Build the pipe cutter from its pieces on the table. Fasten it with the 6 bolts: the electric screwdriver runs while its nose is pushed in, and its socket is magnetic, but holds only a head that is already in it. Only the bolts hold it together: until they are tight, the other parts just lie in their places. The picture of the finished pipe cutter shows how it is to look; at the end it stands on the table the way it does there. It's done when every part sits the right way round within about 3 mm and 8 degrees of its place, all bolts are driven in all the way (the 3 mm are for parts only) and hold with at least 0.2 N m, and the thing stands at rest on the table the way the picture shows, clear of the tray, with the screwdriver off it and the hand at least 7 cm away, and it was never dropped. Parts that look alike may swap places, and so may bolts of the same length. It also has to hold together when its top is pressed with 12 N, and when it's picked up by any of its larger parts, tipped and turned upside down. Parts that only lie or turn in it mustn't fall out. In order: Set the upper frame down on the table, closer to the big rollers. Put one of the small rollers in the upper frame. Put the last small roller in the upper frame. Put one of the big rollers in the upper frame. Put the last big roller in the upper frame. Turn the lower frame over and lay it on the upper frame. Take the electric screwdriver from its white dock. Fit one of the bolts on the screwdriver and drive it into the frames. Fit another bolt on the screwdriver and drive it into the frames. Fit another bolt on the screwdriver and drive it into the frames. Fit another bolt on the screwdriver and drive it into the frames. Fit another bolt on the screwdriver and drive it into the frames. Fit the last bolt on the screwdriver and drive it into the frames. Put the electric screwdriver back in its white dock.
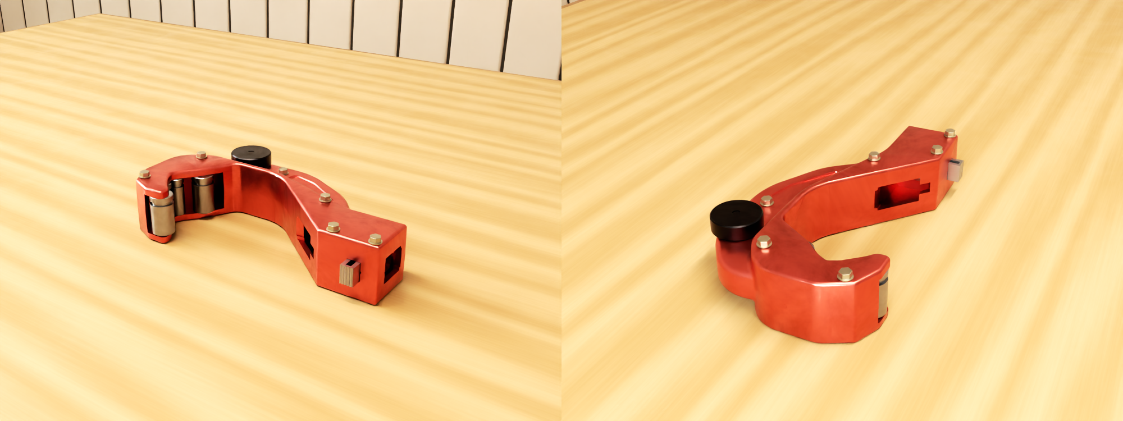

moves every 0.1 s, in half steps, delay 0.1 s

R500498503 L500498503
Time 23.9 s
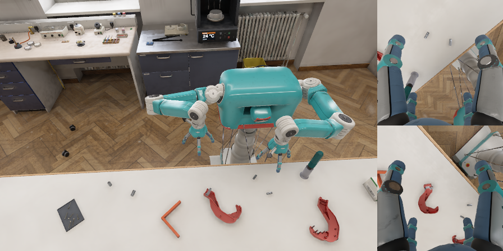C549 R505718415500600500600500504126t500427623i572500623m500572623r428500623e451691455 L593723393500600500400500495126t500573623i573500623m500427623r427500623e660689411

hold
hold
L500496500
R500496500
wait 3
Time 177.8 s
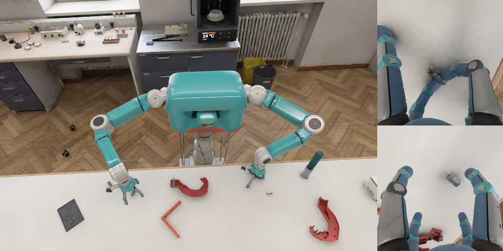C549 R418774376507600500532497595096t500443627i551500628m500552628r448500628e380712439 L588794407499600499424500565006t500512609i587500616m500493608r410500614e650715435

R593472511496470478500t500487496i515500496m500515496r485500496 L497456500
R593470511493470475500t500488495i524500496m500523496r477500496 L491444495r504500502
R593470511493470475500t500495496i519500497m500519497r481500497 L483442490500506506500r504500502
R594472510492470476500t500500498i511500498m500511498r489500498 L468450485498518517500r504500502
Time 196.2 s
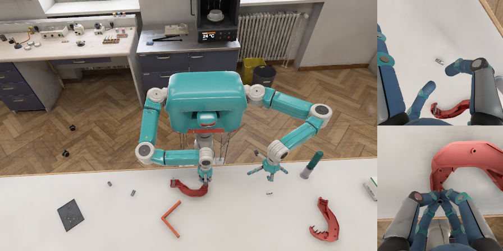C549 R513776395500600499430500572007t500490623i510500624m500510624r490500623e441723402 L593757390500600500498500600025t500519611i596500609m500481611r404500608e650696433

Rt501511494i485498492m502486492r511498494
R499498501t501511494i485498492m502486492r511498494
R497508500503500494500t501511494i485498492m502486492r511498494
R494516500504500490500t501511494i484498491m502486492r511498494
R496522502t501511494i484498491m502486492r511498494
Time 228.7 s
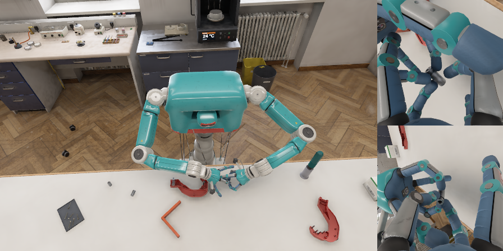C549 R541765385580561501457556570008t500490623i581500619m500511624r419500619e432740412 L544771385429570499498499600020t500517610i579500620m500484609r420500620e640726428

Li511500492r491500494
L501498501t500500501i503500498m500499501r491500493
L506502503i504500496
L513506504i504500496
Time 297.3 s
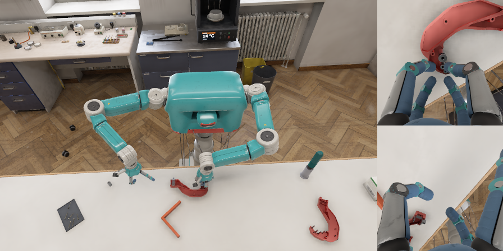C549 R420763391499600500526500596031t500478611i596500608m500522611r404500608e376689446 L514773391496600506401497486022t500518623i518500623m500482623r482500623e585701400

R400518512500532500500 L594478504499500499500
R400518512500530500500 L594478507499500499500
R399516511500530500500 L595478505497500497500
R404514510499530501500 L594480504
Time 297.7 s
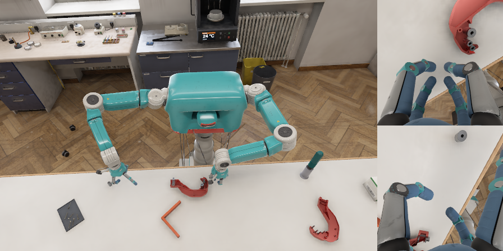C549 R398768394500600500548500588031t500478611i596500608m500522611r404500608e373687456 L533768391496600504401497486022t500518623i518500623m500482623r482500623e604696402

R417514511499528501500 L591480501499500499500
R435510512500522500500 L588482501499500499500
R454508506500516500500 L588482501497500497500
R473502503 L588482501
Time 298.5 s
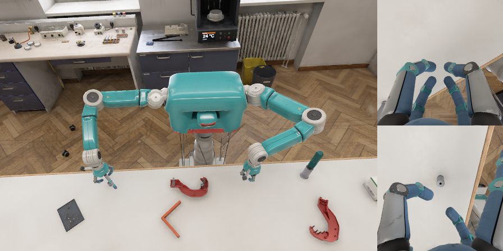C549 R376772396500600500568500574031t500478611i596500608m500522611r404500608e372687461 L573761391498600501401498486022t500518623i518500623m500482623r482500623e637687419

L575484501499500499500
L560486503
L543488504499500499500
L526490502
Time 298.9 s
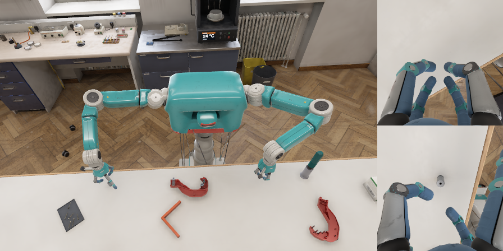C549 R376772396500600500567500574031t500478611i596500608m500522611r404500608e372687461 L589759391499600500401499486022t500518623i518500623m500482623r482500623e647685430

L510494501
R499498501500502500500
hold
hold
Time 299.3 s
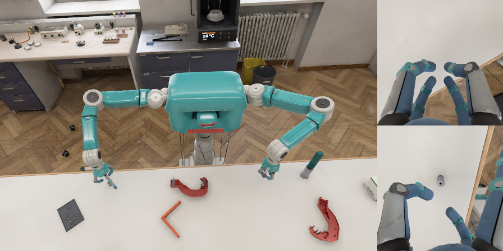C549 R376772396500600500568500574031t500478611i596500608m500522611r404500608e372687461 L593758391500600499401499486022t500518623i518500623m500482623r482500623e649684433

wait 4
Rt500497503i498500502m500504503r502500502
Rt500484510i492500506m500516510r508500506
Rt500470513i483500511m500535513r516500511
Rt500460509i479500512m500540509r520500512
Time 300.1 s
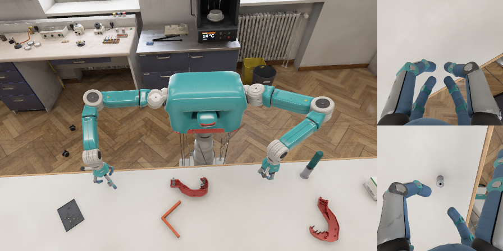C549 R376772396500600500568500573048t500469618i592500612m500530618r408500612e372687461 L593758391500600499401500486022t500518623i518500623m500482623r482500623e648684433

Rt500468503i483500509m500536502r517500509
Rt500477498m500522498
Rt500489498
hold
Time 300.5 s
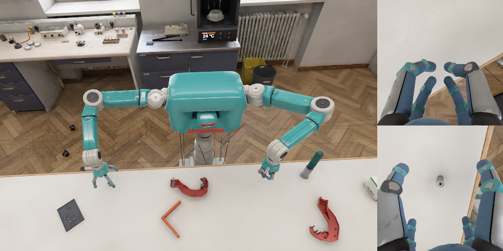C549 R376772396500600500568500573126t500430624i574500622m500570624r426500622e372687461 L593758391500600499401500486022t500518623i518500623m500482623r482500623e648684433

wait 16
Rt500503500i496500500m500497500r503500500
R501498501t500511500i488500500m500489500r512500500
R500502503t500509502i490500503m500490503r510500503
R500506503t500518503i473500504m500473504r527500504
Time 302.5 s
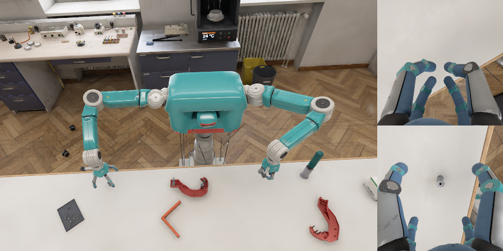C549 R376773396500600500568500573118t500434624i565500623m500566624r434500623e372687461 L593758391500600499401500486022t500518623i518500623m500482623r482500623e648684433

R499508501t500526501i461500499m500461499r539500499
R499506501t500529499i456500494m500455494r545500494
R499506501t500528495i460500487m500459487r540500487
R499506501t500530487i468500481m500468481r532500481
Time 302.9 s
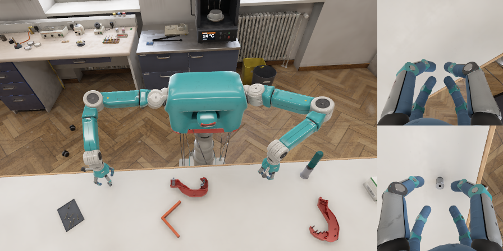C549 R376775396500600500568500573050t500462625i526500623m500525623r475500623e372688461 L593758391500600499401500486022t500518623i518500623m500482623r482500623e648684433

R499506501t500526486i476500483m500477483r523500483
R499508501t500498503i516500508m500517508r484500508
R499512501t500488508m500520511
R501516501
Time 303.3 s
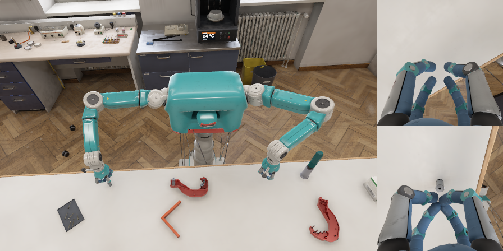C549 R376777396500600500568500573016t500483618i511500616m500512617r488500617e372689460 L593758391500600499401500486022t500518623i518500623m500482623r482500623e648684433

R501522501
R500526503i504500501
R500526503r498500500
R499524501e502506489
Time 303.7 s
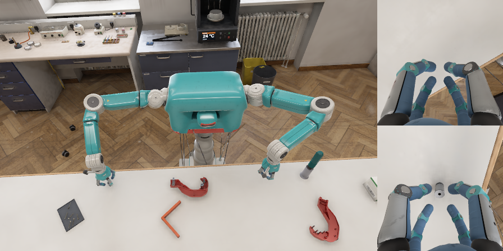C549 R376783396500600500568500573040t500473623i526500623m500526623r474500623e372691458 L593758391500600499401500486022t500518623i518500623m500482623r482500623e648684433

R499520501
R500512500
hold
hold
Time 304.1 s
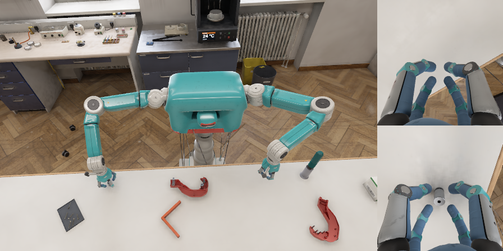C549 R376787396500600500568500573040t500473623i526500623m500526623r473500623e372693456 L593758391500600499401500486022t500518623i518500623m500482623r482500623e648684433

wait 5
Rt500503500i497500500m500498500r503500500
R500496500t500505500i495500500m500496500r505500500
R500494500t500505500i495500500r505500500
Rt500505500i495500500m500496500r505500500
R500496500t500505500i494500500m500496500r505500500
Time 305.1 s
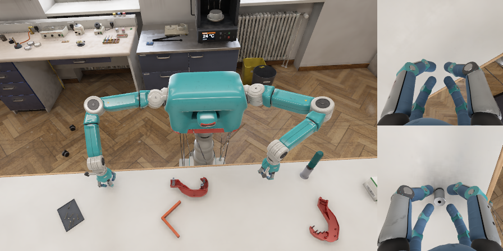C549 R376787396500600500568500573033t500477623i523500623m500524623r477500623e372693456 L593758391500600499401500486022t500518623i518500623m500482623r482500623e648684433

R500496500t500505500m500496500r505500500
Rt500505500i494500500m500496501r505500500
Rt500505500i494500500m500496500r505500500
Rt500505500i494500500m500495500r505500500
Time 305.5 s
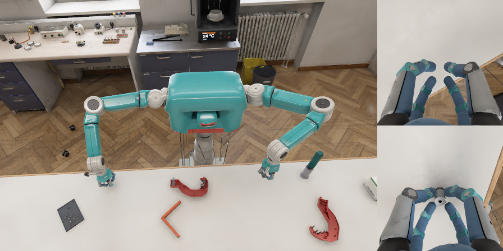C549 R376787396500600500568500573023t500483623i517500623m500520623r482500623e372693456 L593758391500600499401500486022t500518623i518500623m500482623r482500623e648684433

Rt500505500i494500500m500494500r506500500
Rt500502500i498500499m500495500r506500500
Ri497500498m500499499r502500499
Rt500506496i491500495m500494496r508500495
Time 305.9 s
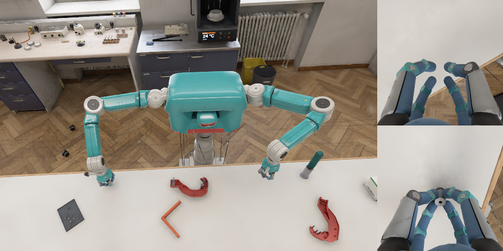C549 R376787396500600500568500573015t500487624i514500625m500515624r486500624e372693456 L593758391500600499401500486022t500518623i518500623m500482623r482500623e648684433

Rt500510494i484500492m500488493r514500492
Rt500513493i481500490m500483491r518500490
Rt500511494
hold
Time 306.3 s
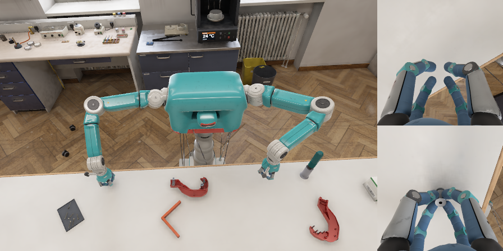C549 R376787396500600500568500573013t500488623i512500623m500515623r486500623e372693456 L593758391500600499401500486022t500518623i518500623m500482623r482500623e648684433

hold
hold
Rr518500490
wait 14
R500492500
R501480501
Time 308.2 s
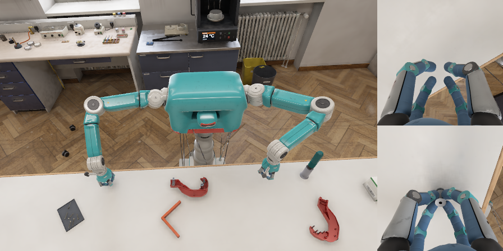C549 R376787396500600500568500573013t500488623i512500623m500514623r487500623e372693456 L593758391500600499401500486022t500518623i518500623m500482623r482500623e648684433

R506464503
R514448502
R530444503501508493500
R552448502502522477500
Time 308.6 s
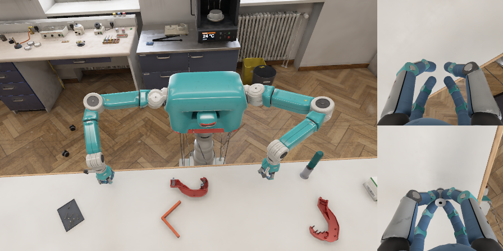C549 R378779396500600500569500573013t500488623i512500623m500514623r487500623e372690458 L593758391500600499401500486022t500518623i518500623m500482623r482500623e648684433

R571460502504534466500
R582472502507538463500
R586480500510536463500
R588482501512536463500
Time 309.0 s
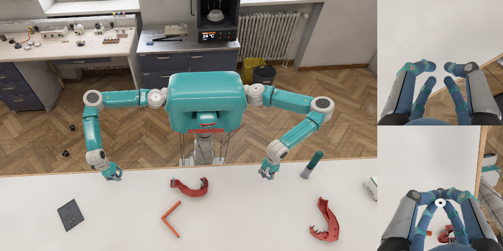C549 R394772396524597501582479553013t500488623i512500623m500514623r487500623e372687460 L593758391500600499401500486022t500518623i518500623m500482623r482500623e648684433

R589482503515536462500t500510495 L496496502500500503500t500501500
R589482503515534462500 L485496502501502511500
R589480503518532462500 L472496504500502521500t500502500i501500500m500499500r499500500
R589478506521530462500 L454494506499502534500t500501500
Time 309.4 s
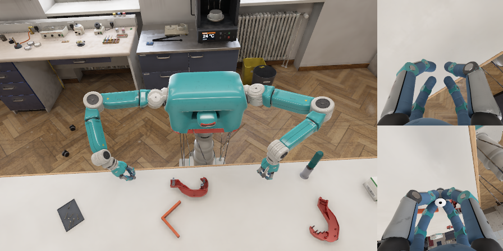C549 R414768396550586501583451527013t500488623i512500623m500514622r487500623e372688459 L590758391494600500401494486023t500518623i518500623m500482623r482500623e649685433

R589480506524530462500 L437494510498504544500t500502500i502500500m500498500r498500500e510510512
R591482504525528463500 L424494512498504552500t500501500
R589482500528526463500 L418494512499504558500t500502500i502500500m500498500r498500500
R589482500529524462500 L417494511497504560500r498500500
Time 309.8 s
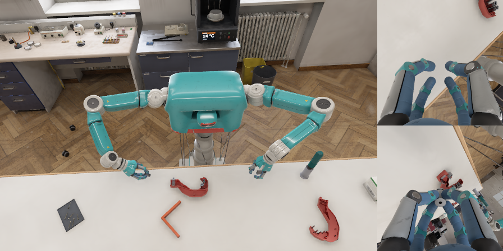C549 R434765397572569502569428499013t500488623i512500623m500514622r487500623e372692456 L575757393461592499409461489027t500520623i520500623m500480623r480500623e651687435

R589482500531524463500 L418494510496504561500t500502500i502500500m500498500r498500500
R591480501532520464500 L414498511496504561500r498500500
R592480503532518464500 L414500511494504560500t500502500i503500500m500498500r498500500
R592484503534516463500e514544467 L414498511494502560500m500498500r498500500
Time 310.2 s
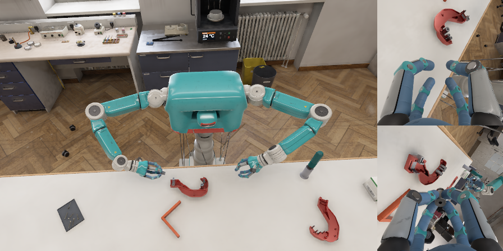C549 R455761397589546502545416470013t500488623i512500623m500514622r487500623e373699450 L556756395425566499435425493030t500522623i522500623m500478623r478500623e652699436

R591486504535514462500 L414496511494502560500t500502500m500498500r498500500
R591484504536510463500 L413496510494502560500i502500500m500498500r498500500
R587482503535508464500 L413496510494502560500t500502500m500498500r498500500
R578484503531506469500 L413498510494500557500
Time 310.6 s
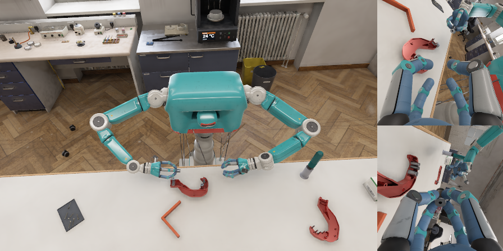C549 R475757397598519502517419444013t500488623i512500623m500514622r486500623e377711443 L536755397404527499473404497035t500524623i524500623m500476623r476500623e648724436

R564486504526504475500 L417498508495498547500
R547488502519502482500i483500491 L422498505497500524500
R530492503512500487500 L428498502499500507500
R514496502 L432498500
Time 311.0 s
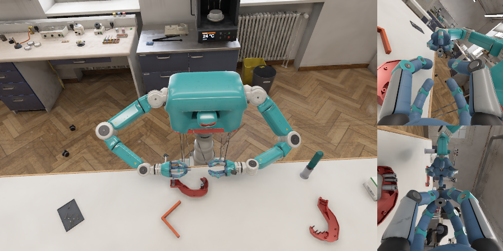C549 R488755398600502502502428430013t500488623i512500623m500514622r486500623e383722438 L519755398400500499500400500037t500525623i525500623m500475623r475500623e633750439

R503498503501500499500 L442498501
L458496502
L472496501
hold
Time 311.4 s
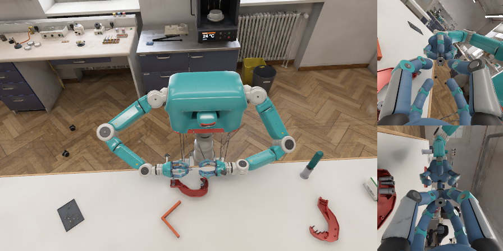C549 R489755398600500502501429429013t500488623i512500623m500514622r486500623e384724438 L507755398400500498500400499037t500525623i525500623m500475623r475500623e625752433

hold
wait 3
Rr519500489
hold
hold
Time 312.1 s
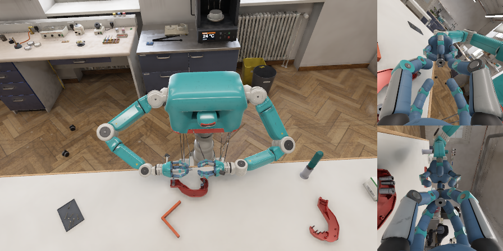C549 R489755398600500502501429429013t500488623i512500623m500514622r487500623e384724438 L506755398400500498500400499037t500525623i525500623m500475623r475500623e624752432

hold
hold
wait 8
L499496501
L490496502
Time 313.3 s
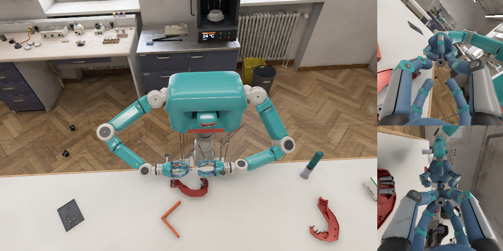C549 R489755398600500502501429429013t500488623i512500623m500514622r487500623e384724438 L506755398400500498500400499037t500525623i525500623m500475623r475500623e624752432

L479496502
L472496501
L470496503
L475496501
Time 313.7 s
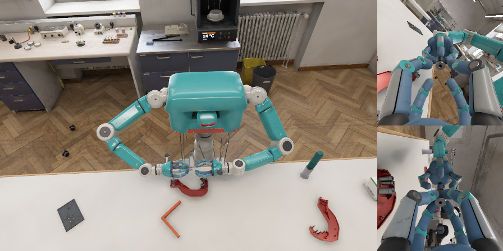C549 R489755398600500502501429429013t500488623i512500623m500514622r487500623e384724438 L503755398400500498500400499037t500525623i525500623m500475623r475500623e621752430

L477496501
Rm499485492 L480496501
Rm499485492 L482496502
L489496501
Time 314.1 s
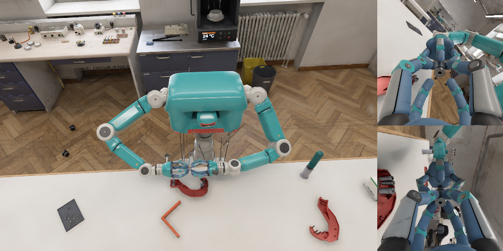C549 R489755398600500502501429429013t500488623i512500623m500514622r487500623e384724438 L497755398400500499500400499037t500525623i525500623m500475623r475500623e617752428

L496496502
hold
hold
hold
Rm499485492
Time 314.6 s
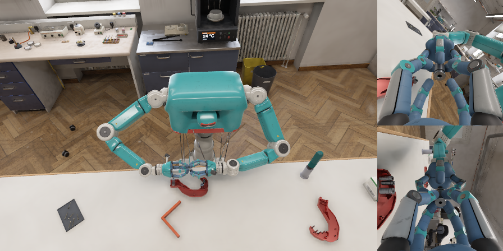C549 R489755398600500502501429429013t500488623i512500623m500514622r487500623e384724438 L496755398400500498500400499037t500525623i525500623m500475623r475500623e616752427

Rm499485492
Rm499485492
Rm499485492 Lt500497500i497500500m500503500r504500500
Rm499485492 L500496500t500495500i496500500m500505500r505500500
Rm499485492 L499498499r505500500
Rm499485492 Lt500495500i496500500m500505500r505500500
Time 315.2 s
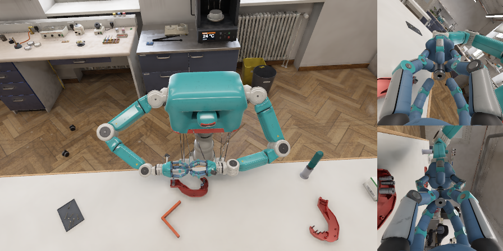C549 R489755398600500502501429429013t500488623i512500623m500514622r487500623e384724438 L496755398400500498500400499033t500523623i523500623m500477623r477500623e616752427

Rm499485492 Lt500495500i496500500m500505500r505500500
Rm499485492 Lt500495500i496500500m500505500r505500500
Rm499485492 Lt500495500i496500500m500505500r506500500
Rm499485492 Lt500495500i496500500m500505500r506500500
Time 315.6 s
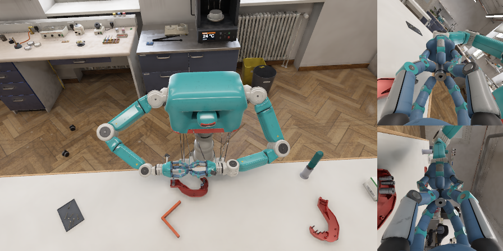C549 R489755398600500502501429429013t500488623i512500623m500514622r487500623e384724438 L496755398400500498500400499021t500517623i519500623m500482623r483500623e615752427

Rm499485492 Lt500497500i496500500m500505500r506500500
Rm499485492 Lt500501500i495500500m500505500r501500499
Rm499485492 Li495500500m500501499
Rm499485492 Lt500494498i495500498m500506497r508500497
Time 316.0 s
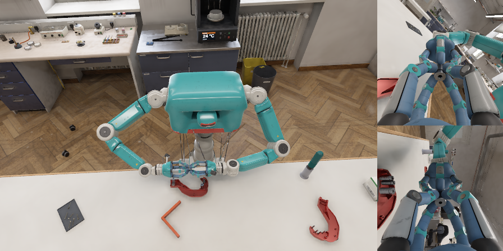C549 R489755398600500502501429429013t500488623i512500623m500514622r487500623e384724438 L496755398400500498500400499016t500516624i515500624m500486624r486500624e616752427

Rm499485492 Lt500489495i490500494m500511493r515500493
Rm499485492 Lt500486493i485500490m500517490r520500489
Rm499485492
Rm499485492 Lr518500490
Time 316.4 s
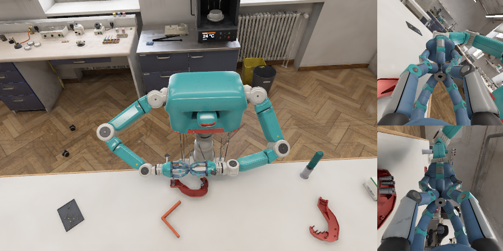C549 R489755398600500502501429429013t500488623i512500623m500514622r487500623e384724438 L496755398400500498500400499013t500514623i514500623m500488623r488500623e615752427

Rm499485492 Lm500516492
Rm499485492
Rm499485492
Rm499485492
Rm499485492
Rm499485492 Li485501492r518501490
Rm499485492 Li485501492r518501490
Rm499485492 Li485501492r518501490
